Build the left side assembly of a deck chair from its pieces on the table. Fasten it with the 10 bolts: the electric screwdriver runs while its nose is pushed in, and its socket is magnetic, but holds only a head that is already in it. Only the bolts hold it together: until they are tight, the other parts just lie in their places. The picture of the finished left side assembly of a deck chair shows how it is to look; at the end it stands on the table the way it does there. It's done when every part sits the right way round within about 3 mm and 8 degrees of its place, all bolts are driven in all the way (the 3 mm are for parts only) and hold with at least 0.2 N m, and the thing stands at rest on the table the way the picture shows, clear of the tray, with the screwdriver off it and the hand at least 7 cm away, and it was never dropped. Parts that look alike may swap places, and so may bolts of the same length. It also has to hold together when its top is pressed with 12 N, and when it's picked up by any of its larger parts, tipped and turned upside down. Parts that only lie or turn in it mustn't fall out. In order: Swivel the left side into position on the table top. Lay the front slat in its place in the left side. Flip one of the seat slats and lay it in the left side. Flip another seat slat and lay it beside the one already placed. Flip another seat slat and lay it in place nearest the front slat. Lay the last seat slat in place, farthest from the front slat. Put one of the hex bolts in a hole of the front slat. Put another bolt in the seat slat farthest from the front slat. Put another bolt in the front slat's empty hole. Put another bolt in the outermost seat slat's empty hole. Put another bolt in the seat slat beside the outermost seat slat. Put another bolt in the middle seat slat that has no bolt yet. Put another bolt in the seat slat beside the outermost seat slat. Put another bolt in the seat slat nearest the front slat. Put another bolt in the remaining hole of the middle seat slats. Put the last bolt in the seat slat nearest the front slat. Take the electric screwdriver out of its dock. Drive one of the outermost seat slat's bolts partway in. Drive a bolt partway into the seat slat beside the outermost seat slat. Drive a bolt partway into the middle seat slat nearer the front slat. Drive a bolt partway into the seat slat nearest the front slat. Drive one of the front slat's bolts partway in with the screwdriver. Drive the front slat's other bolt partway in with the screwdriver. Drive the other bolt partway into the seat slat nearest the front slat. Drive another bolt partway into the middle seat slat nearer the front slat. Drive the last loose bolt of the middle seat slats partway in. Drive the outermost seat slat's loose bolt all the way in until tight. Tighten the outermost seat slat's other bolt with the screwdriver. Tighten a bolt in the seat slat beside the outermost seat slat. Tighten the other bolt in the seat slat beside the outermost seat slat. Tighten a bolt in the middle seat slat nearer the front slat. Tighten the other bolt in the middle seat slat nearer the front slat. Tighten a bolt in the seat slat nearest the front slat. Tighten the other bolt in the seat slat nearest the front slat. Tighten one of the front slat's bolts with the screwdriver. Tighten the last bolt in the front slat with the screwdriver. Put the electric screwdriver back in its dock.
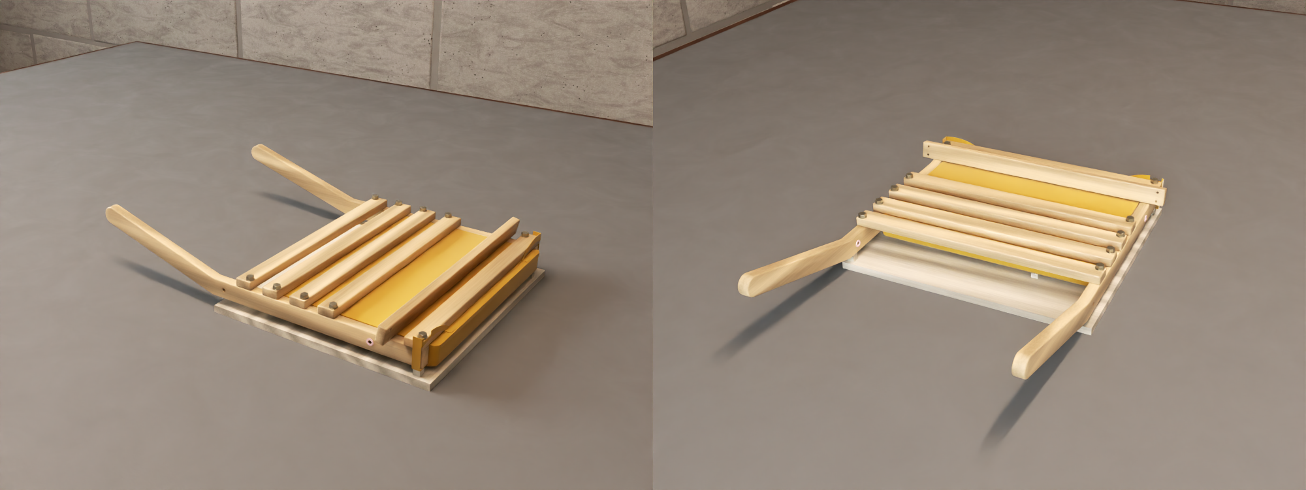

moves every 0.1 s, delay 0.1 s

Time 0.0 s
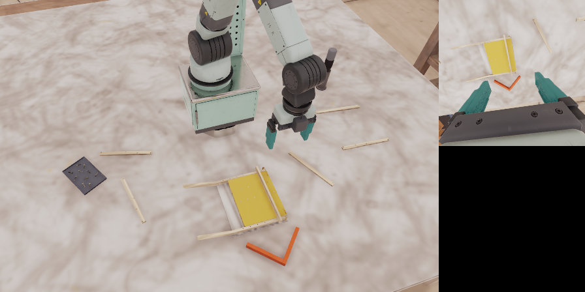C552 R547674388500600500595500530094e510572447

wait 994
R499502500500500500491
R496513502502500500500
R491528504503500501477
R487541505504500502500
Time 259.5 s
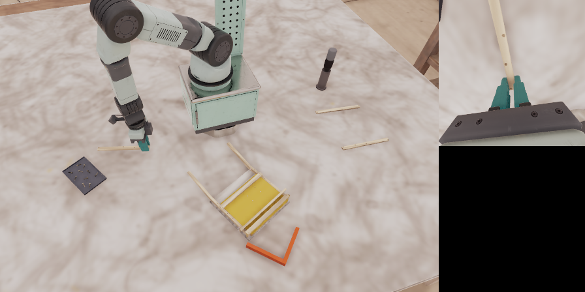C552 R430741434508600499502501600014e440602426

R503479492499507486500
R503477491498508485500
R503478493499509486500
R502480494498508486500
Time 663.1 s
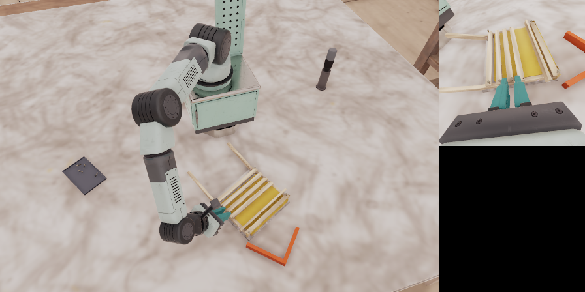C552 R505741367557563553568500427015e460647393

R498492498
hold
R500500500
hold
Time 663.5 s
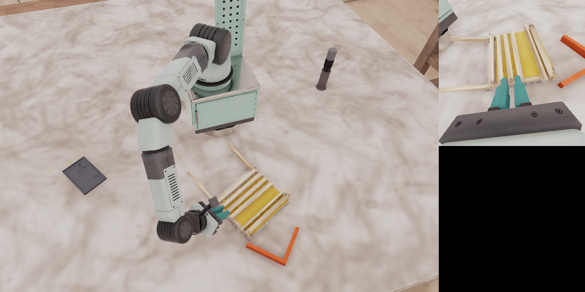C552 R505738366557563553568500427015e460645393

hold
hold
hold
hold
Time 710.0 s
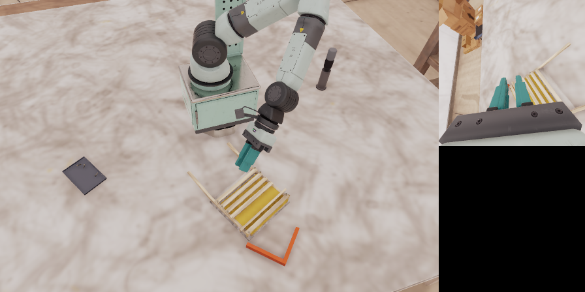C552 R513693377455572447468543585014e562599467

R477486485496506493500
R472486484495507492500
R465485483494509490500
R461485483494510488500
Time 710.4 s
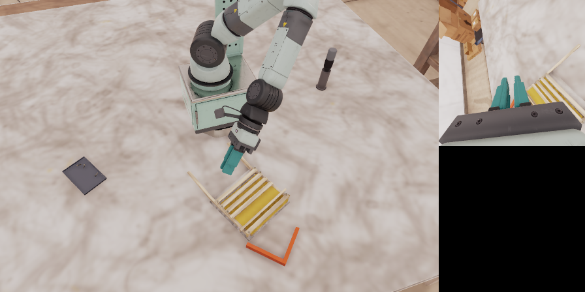C552 R502687371458573447482551584014e555592460

R458486484495511488500
R458488487495511488500
R461492491495509489503
R469495493496507492500
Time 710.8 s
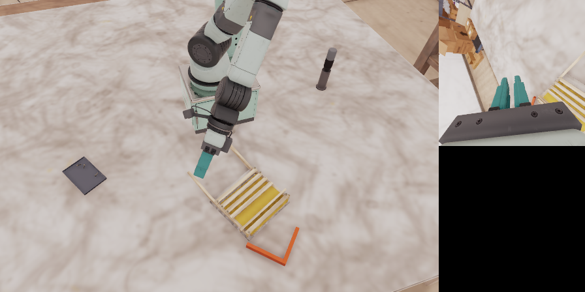C552 R484681364463577448506558581014e535581449

R472497495497507493496
R464497495496508491500
R458498496496509490495
R461499499497509490500
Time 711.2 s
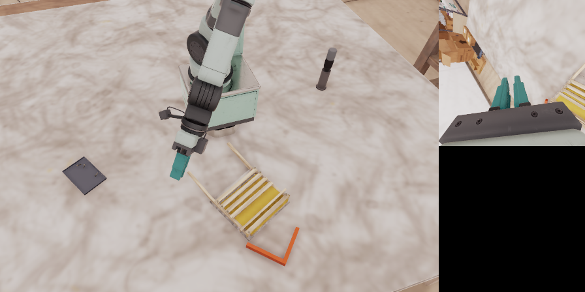C552 R469680362467578447523561576012e518576443

R464500501497508491500
R465501502497508491500
R467503503497508492500
R468504504497508492500
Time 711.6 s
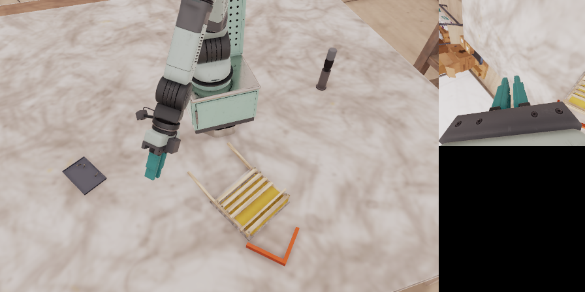C552 R453680362471580448541560569012e497573442

R471504504498507493500
R474504505498506494500
R474506507498506493500
R470507509498507492500
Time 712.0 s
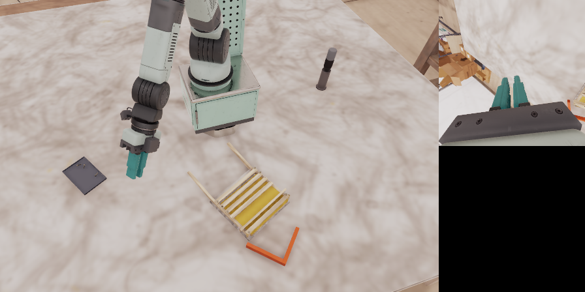C552 R440683364475582448555556562012e477573443

R468507510498508492500
R465510513498509491500
R462513517498509490500
R461515519498510490500
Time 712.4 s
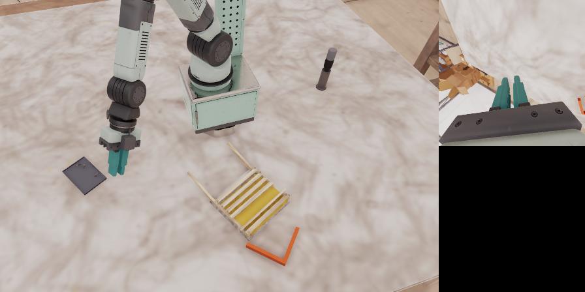C552 R424687370480583448570549552012e458577449

R463516519498510490500
R468516517498508491500
R474514515499507493500
R476515515499507494500
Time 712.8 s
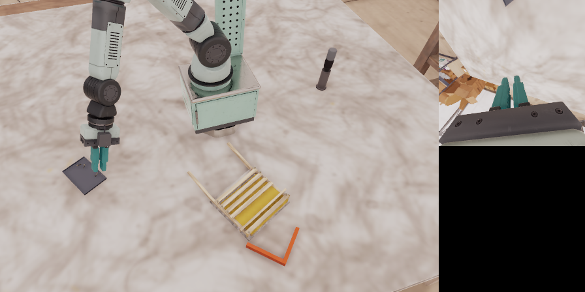C552 R412693377484584449581541542012e444582455

R471521519499508492500
R468526523499509491500
R467530529499510490500e466526523
R470530529499510491503
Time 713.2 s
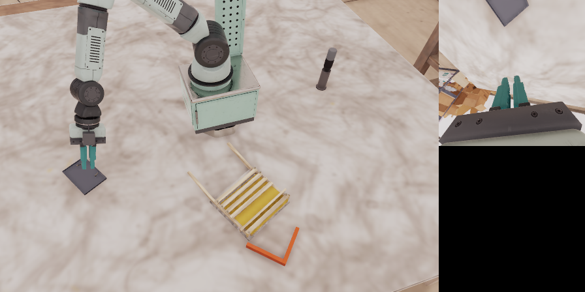C552 R397705387489585449591529529012e427593465

R470533530499510491500
R473534529499509491495
R475535530499509491500
R476537532500510491500
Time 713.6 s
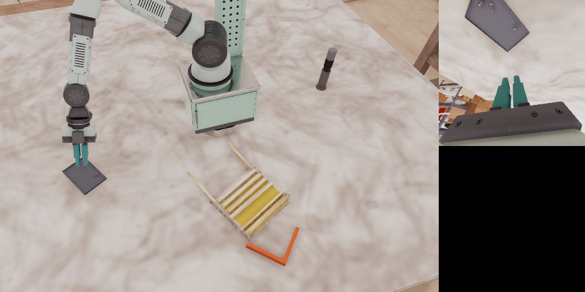C552 R386718398493586449597518516010e418603473

R477537532500509492500
R477537532500509492500
R477537529500509492500
R482534522500507494500
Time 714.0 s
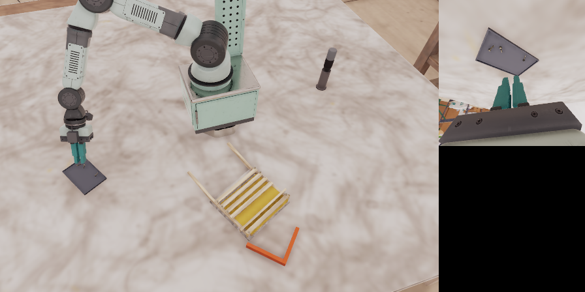C552 R376734412497587450600505502010e408618483

R491530512500503497500
R497521505500501499500
hold
R500501500
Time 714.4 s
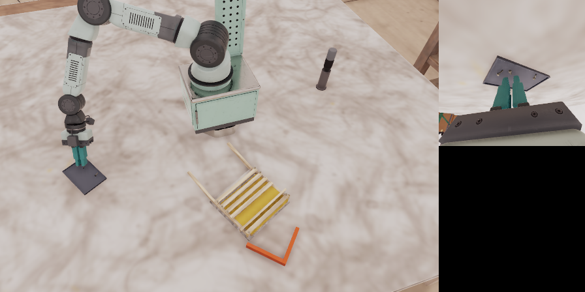C552 R372745417499586450600500498010e404631487

R500500500
hold
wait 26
R500503499
R500507499
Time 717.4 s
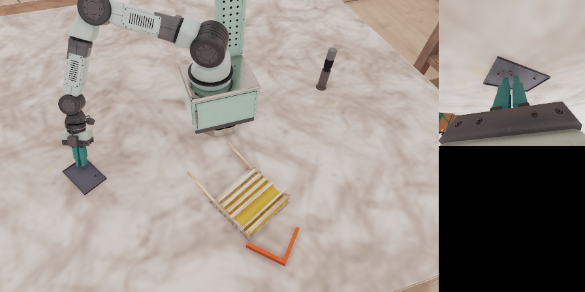C552 R372746417499587450600500498010e404631487

R500507499
R500506499
R500505500
R501504500
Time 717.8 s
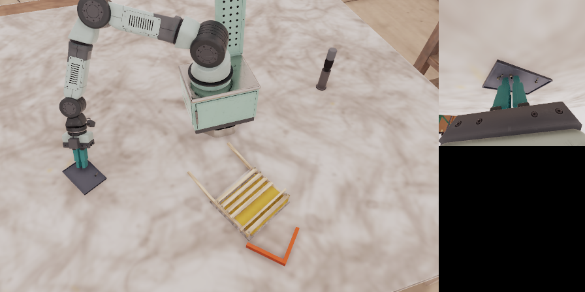C552 R372749417499587450600500498010e403633486

R500502500
hold
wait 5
R500500500500500500497
hold
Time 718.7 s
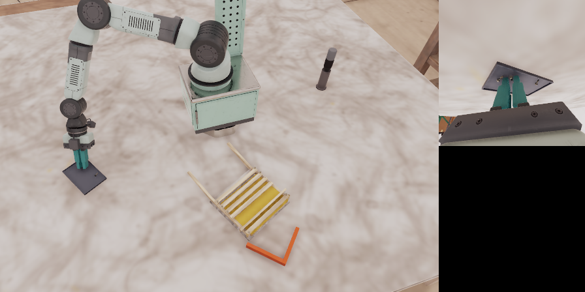C552 R372749417499587450600500498010e403634486

hold
R500500500500500500497
hold
hold
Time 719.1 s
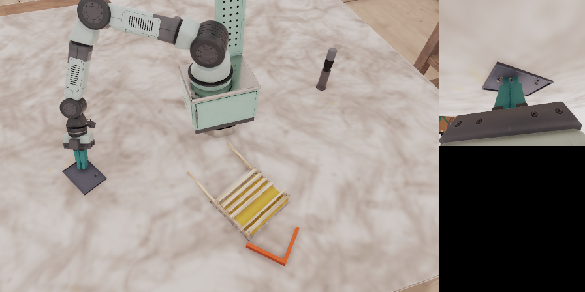C552 R372749417499587450600500498006e403634486

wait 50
R501492500
R502480499
R512477494503501497500
R528483487507503493500
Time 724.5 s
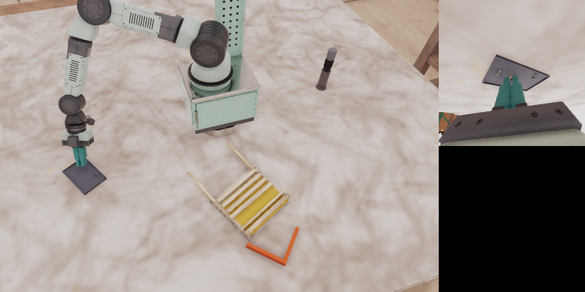C552 R373744416499587451600500497006e404630486

R539490481510505491500
R544495479511505491500
R547497479512506491500
R547496480513506490500e524478441
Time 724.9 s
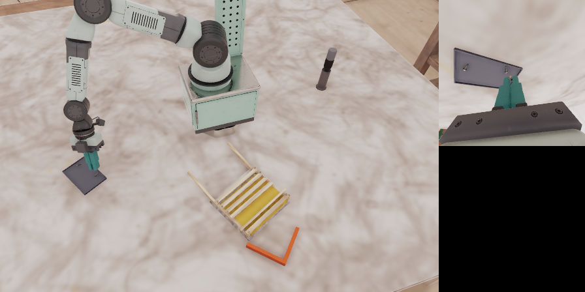C552 R390740408507593464599488489006e409617469

R547496481513506490500
R546496482512506491500
R546497481512506492500
R547497478513505492500
